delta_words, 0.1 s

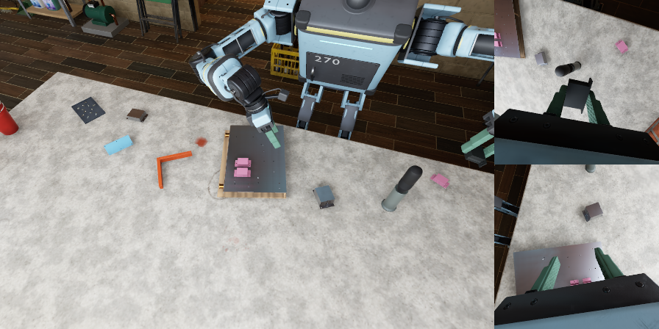R 67 665 595, 44 89 -16, 3 -19 -98, 67. L 533 544 428, -27 96 10, 93 29 -21, 37. Base. Camera 857, -3 81 59, 100 3 0

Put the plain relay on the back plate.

R right 15 up 8 near 2 tipaway 1 cw 4 tipright 4 L left 44 up 3 away 19 tipaway 1 cw 1 tipleft 3 close 10 B500500500
